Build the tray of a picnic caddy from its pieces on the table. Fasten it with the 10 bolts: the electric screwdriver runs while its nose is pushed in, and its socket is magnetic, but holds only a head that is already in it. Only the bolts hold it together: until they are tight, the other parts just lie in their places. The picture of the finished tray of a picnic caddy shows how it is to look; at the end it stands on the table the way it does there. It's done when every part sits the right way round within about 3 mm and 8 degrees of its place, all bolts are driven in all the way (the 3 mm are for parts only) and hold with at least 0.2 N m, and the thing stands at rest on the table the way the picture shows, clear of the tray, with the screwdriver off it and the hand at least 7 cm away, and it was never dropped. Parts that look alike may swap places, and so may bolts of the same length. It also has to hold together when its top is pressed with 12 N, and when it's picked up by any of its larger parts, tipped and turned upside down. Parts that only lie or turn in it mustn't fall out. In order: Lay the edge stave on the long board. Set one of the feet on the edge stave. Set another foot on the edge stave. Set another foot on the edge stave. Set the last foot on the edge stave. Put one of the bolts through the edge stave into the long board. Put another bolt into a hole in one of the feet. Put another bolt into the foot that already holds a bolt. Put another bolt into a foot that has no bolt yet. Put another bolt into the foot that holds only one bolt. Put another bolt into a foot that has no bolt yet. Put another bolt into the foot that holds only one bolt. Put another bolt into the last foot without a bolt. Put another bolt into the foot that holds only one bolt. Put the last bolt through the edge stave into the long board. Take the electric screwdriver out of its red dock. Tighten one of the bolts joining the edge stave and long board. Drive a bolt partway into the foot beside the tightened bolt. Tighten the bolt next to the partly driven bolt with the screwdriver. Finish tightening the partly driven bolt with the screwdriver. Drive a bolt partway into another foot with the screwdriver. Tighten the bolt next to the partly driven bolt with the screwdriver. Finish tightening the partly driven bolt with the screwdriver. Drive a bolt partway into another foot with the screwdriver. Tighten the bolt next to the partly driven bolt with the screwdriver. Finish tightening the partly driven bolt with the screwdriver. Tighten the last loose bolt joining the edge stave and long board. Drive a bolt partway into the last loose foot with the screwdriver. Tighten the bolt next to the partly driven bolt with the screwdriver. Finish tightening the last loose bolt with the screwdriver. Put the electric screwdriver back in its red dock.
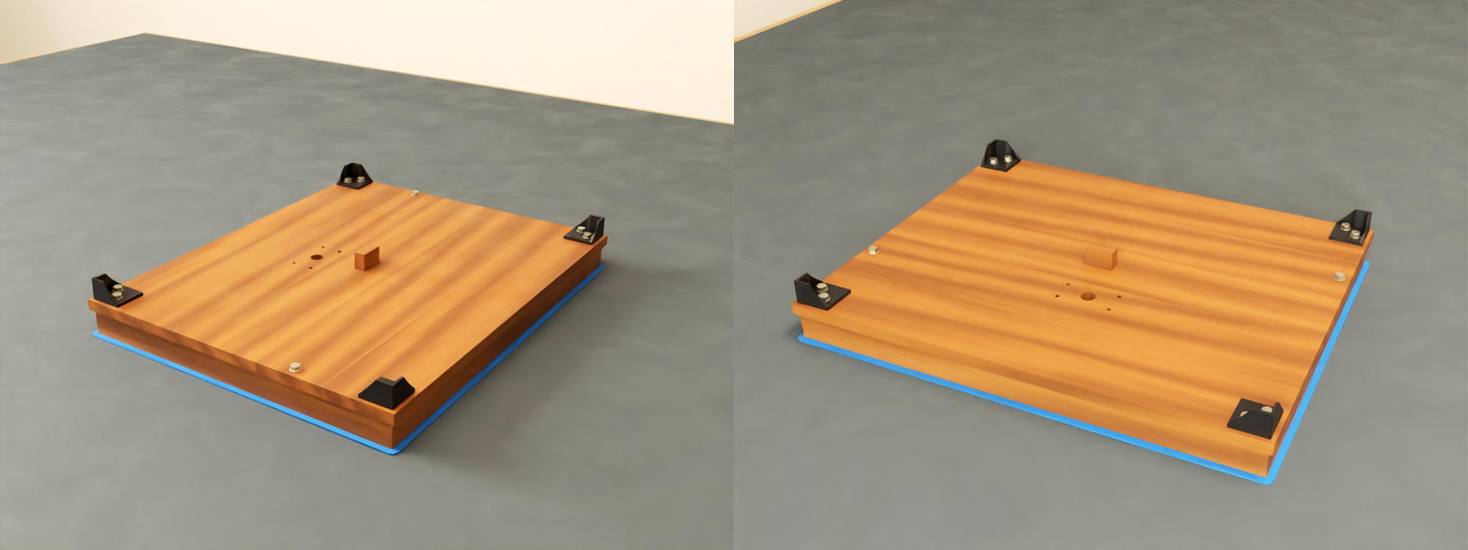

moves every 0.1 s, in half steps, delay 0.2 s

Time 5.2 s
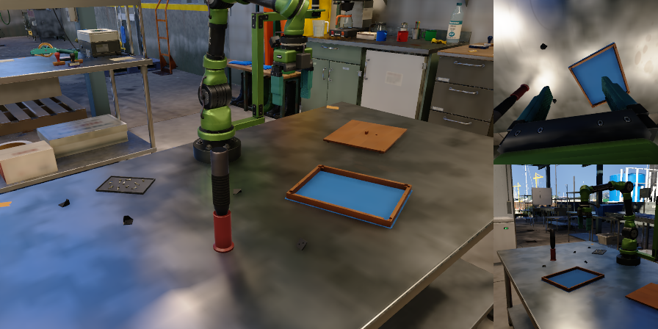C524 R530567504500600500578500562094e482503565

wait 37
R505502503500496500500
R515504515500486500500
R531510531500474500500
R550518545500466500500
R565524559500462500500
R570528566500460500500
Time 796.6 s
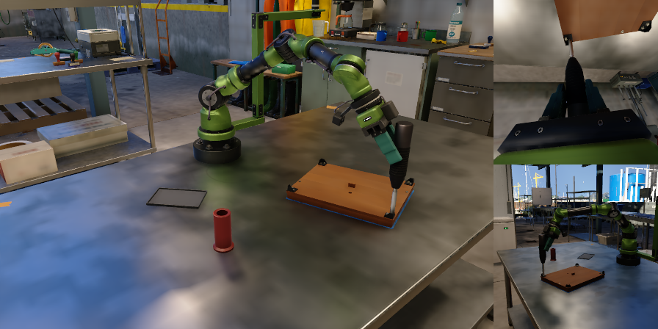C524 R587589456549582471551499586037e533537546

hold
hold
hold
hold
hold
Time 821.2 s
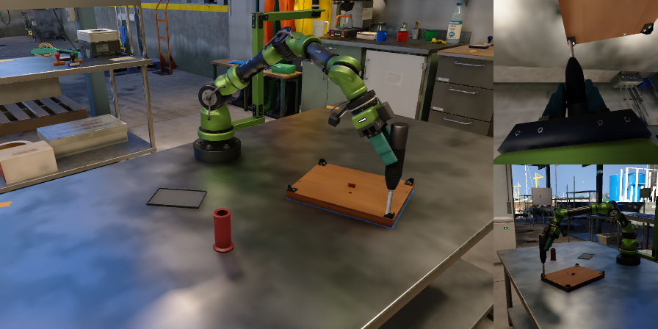C524 R584589456549582471552499585037e532536546

hold
hold
hold
hold
hold
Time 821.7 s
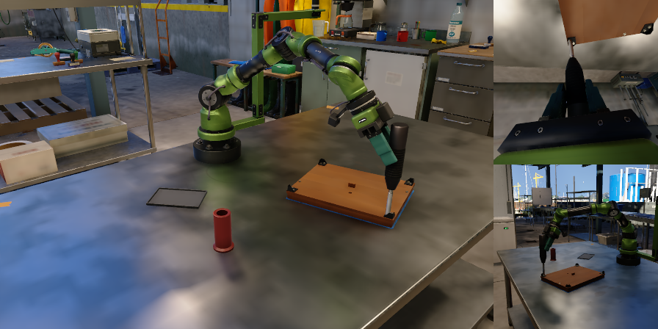C524 R584590456549582471552499585037e532536546

R500510500
hold
hold
hold
hold
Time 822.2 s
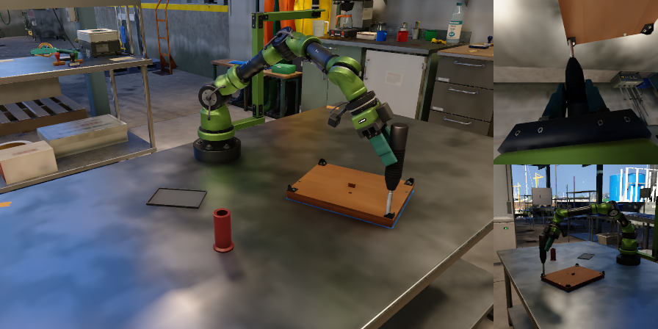C524 R584590456549582471552499585037e532536546

hold
hold
R500510500
hold
hold
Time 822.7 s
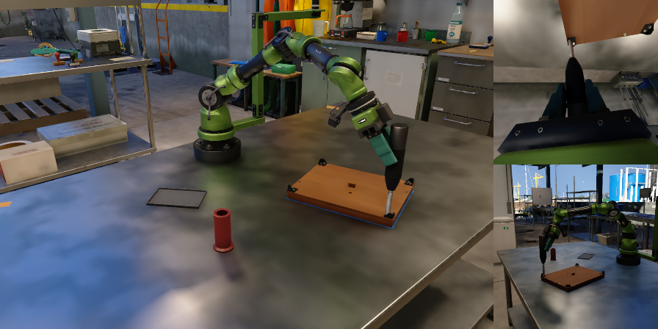C524 R584590456549582471552499585037e532536546

hold
hold
R500510500
R500512500
hold
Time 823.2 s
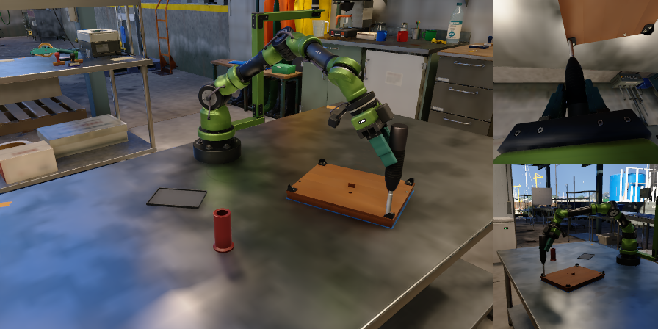C524 R584590456549582471552499585037e532536546

hold
hold
hold
hold
hold
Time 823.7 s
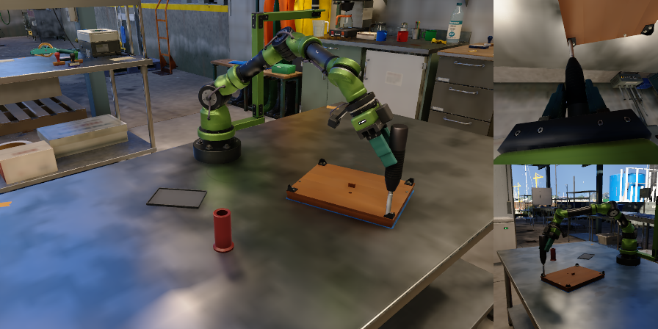C524 R584590456549582471552499586037e532536546

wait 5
R500508500
R500502500498494502500
R500492502498490500500
R500490500
R502492500
R502488500500508500500
R500484500500518500500
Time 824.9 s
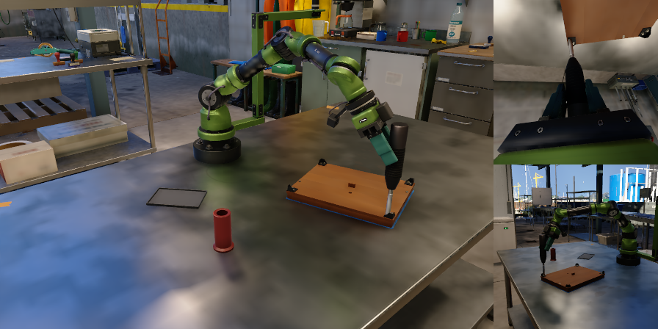C524 R584589456550582473548500588037e531535545

R500480500500510500500
R500480500500496498500
R498484500500492498500
hold
hold
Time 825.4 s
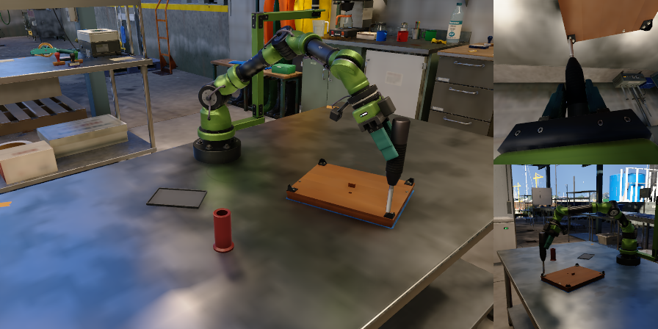C524 R584586456548582470553500585037e531535546

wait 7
R502498500
R509502502
R513508504
R513508504
R506504501
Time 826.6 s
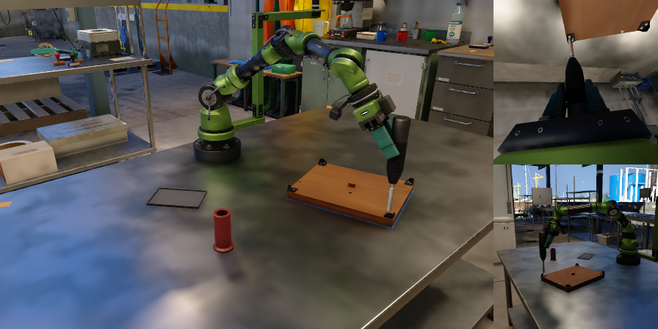C524 R585586456549582471551500586037e531535546

R504502499
R502502498
R502502500
R500502500
R500506500
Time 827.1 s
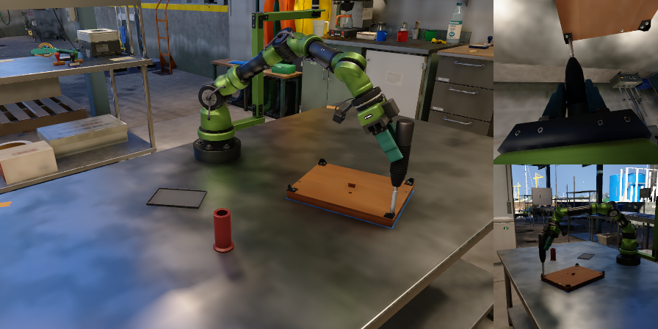C524 R587588456549582471551500586037e532536545

R500510500
R500514500
R500514500
hold
R502508500
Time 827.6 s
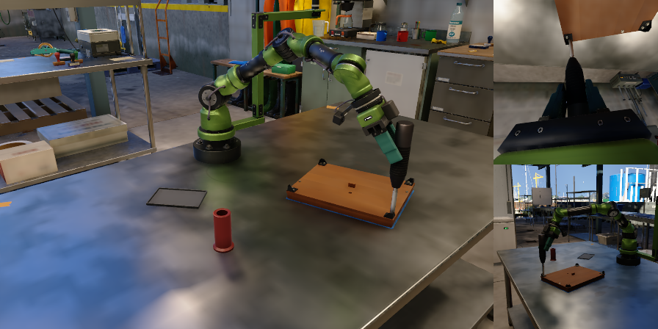C524 R587589456549582471551499586037e532536546

R502510500
hold
hold
hold
R500510500
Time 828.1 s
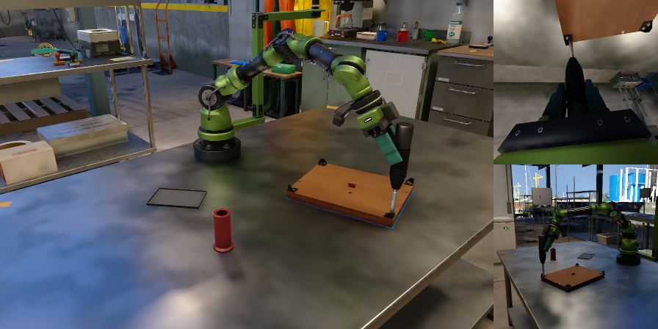C524 R587589456549582471551499586037e532537545

hold
hold
hold
hold
hold
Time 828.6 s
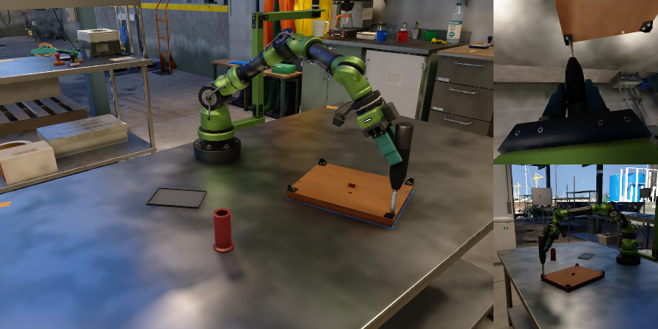C524 R587590456549582471552499586037e532537545

R500510500
hold
hold
hold
R500510500
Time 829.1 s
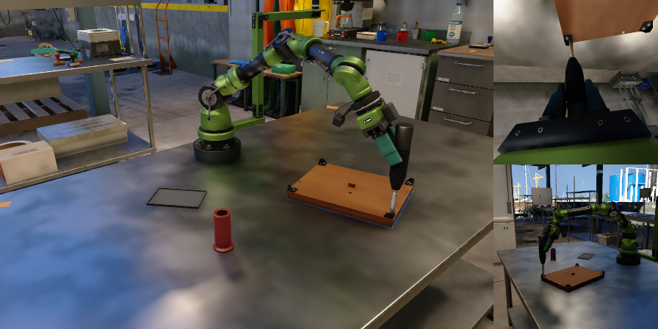C524 R587590456549582471552499586037e532537545

R500512500
hold
hold
hold
hold
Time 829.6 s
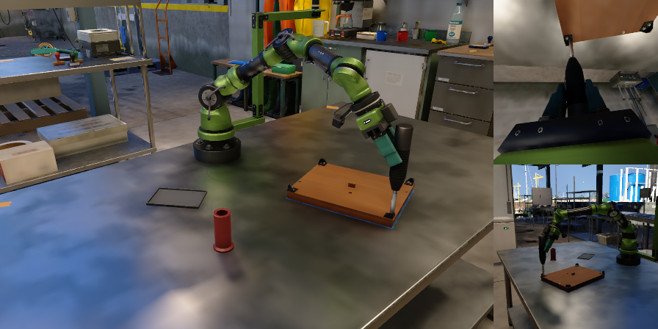C524 R587590456550582471552499586037e532537545

R500510500
hold
hold
hold
hold
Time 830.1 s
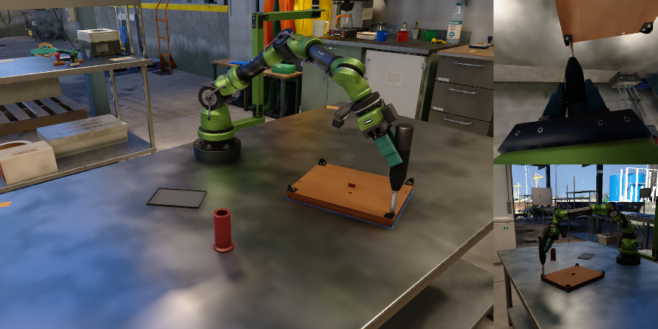C524 R587590456550582471550500586037e532537545

hold
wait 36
R500504500500498502500
R502496500500494502500
R502492500500492502500
R500492500
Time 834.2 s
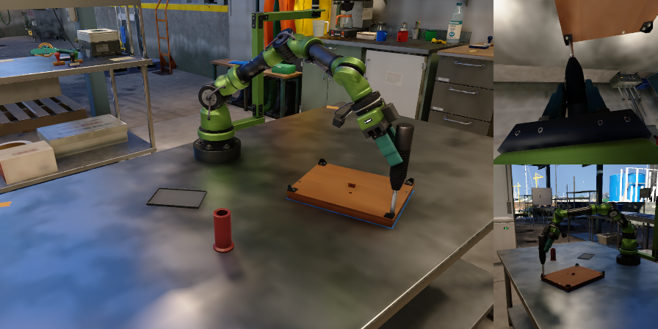C524 R587590456550582471550500586037e532537545

R500490500500504500500
R500486500500514498500
R500482500498514498500
R500480500498502500500
R498482500500494500500
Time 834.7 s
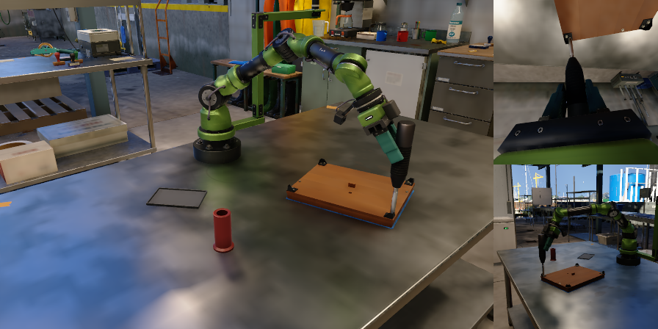C524 R587588456548582470553500585037e532537545

R498488500
hold
hold
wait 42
R496482499
R489462496500504500500
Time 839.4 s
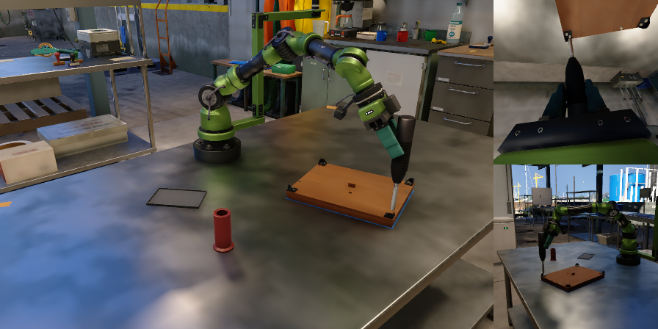C524 R587585456549582471552500585037e531536545

R463452489500512498500
R431454481498516498500
R408462477498518500500
R402468477500520500500
R400474477500520500500e480478504
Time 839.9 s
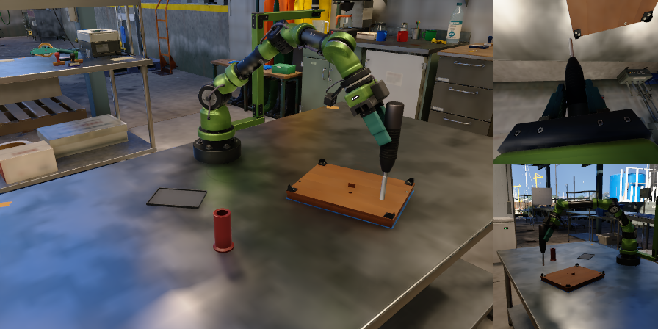C524 R573575452545582465561500579037e527529547

R397478475500518500500
R398478477500518500500
R396478480500518500500
R397480482500518500500
R396482480500516500500
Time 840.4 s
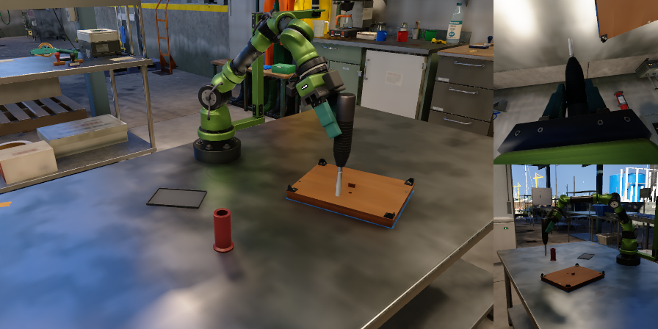C524 R548570447539582458573500568037e522524548

R394484480500516500500
R395484482500518500500
R397486484498520500500
R397488486498518500500
R397490486500518500500
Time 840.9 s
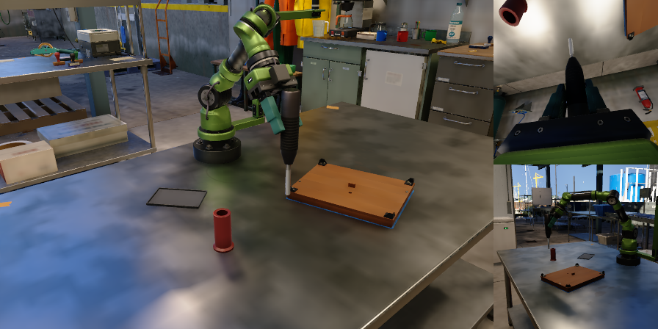C524 R516565441530582452585500553037e512519545

R395492486500520500500
R404500488500520500500
R415512490500520500500
R442526493498514500500
R473536497498508500500
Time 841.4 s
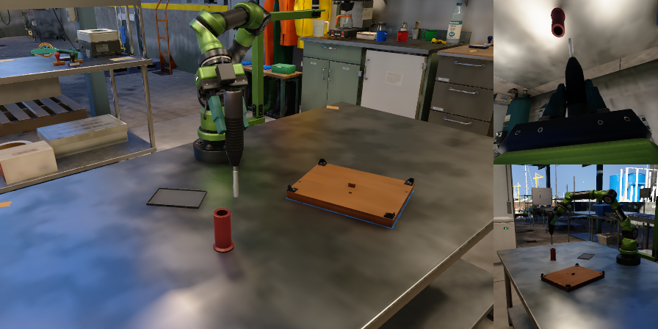C524 R489566438521582447593500537037e506518540

R494530499e513512493
R500514500
hold
hold
hold
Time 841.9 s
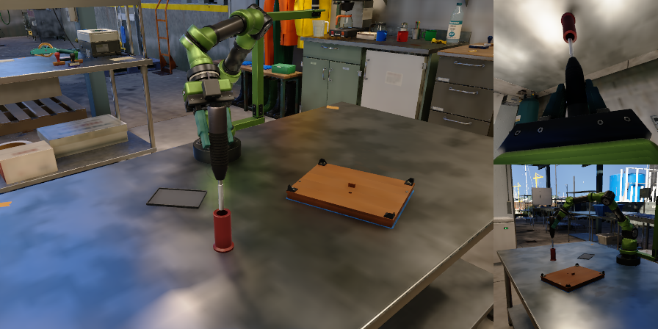C524 R485572437519582446594500534037e508520538

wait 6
R498502500
R498522500
R498546500
R500562502
R502570502
R502566500
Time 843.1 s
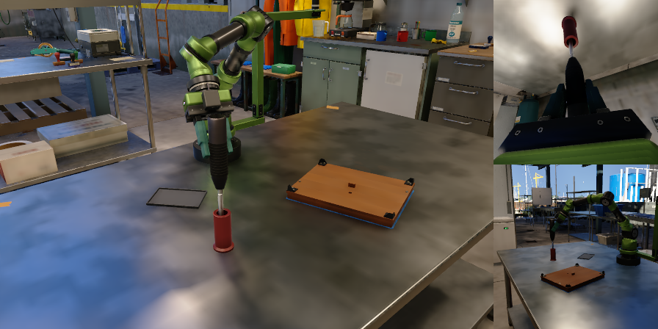C524 R485581437519582446594500534037e509522536

R500554502
R498536502
R498518502
R500508502
R500504500
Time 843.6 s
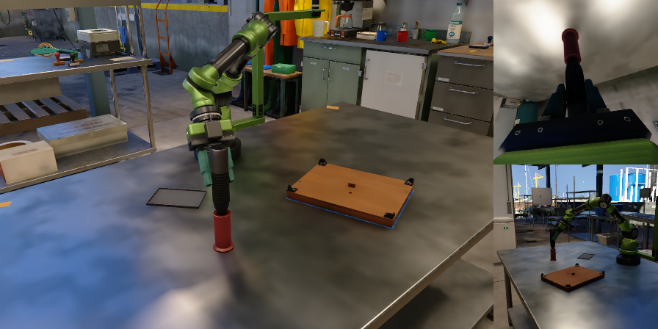C524 R485594437519582446594500534037e511525533

R500500500
hold
hold
hold
hold
R500502500500500500527
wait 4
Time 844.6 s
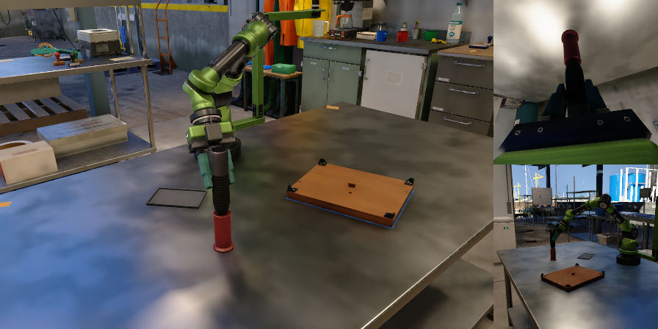C524 R485595437520582446594500534037e511525533

R500500500
hold
R497496507
R495494515
R490488531
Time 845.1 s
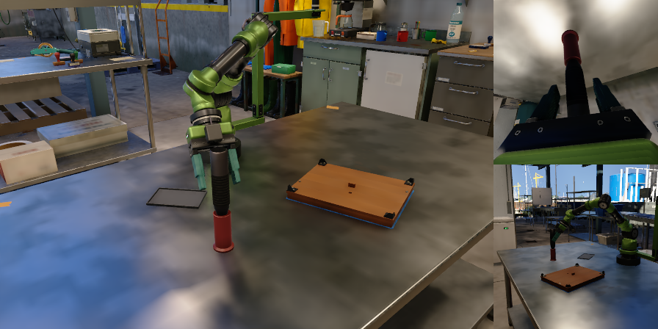C524 R485595438519582446594500534064e511525533

R484480544
R482476553e498472541
R480474555
R481476551
R484480542
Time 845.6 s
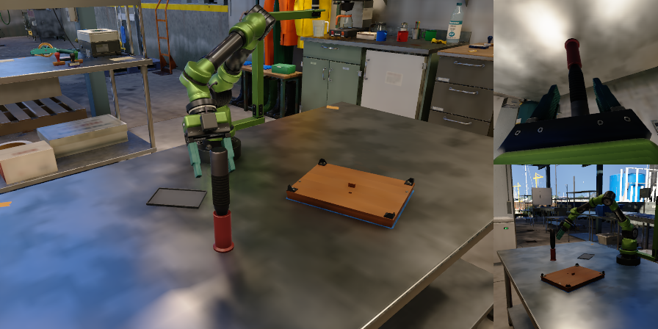C524 R482591447519582446594500534064e510520540

R491488526
R496496511
hold
hold
hold
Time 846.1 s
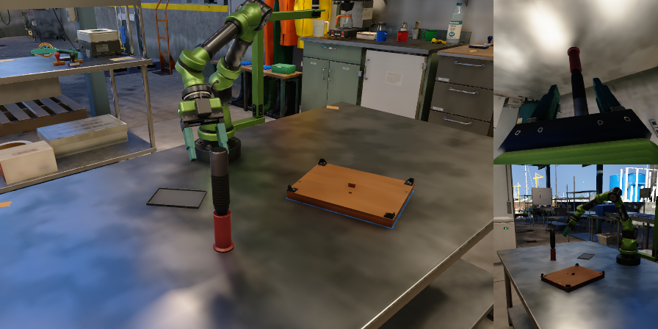C524 R479586456519582446594500534064e508515548

hold
hold
hold
hold
hold
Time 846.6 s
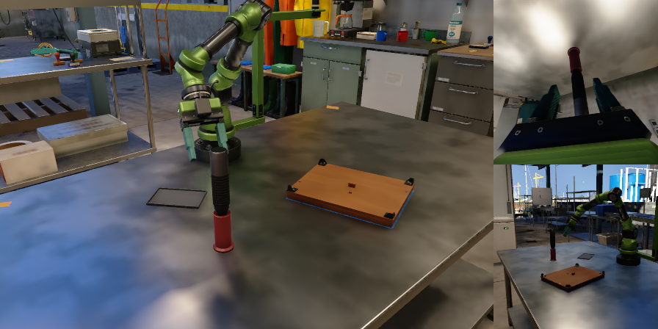C524 R479586456519582446594500534064e508515548

hold
hold
hold
hold
hold
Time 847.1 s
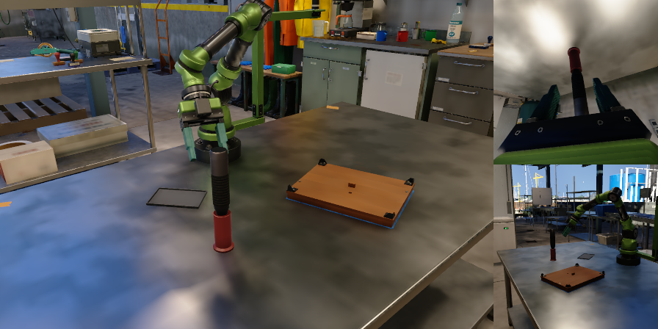C524 R479586456519582446594500534064e508515548

done
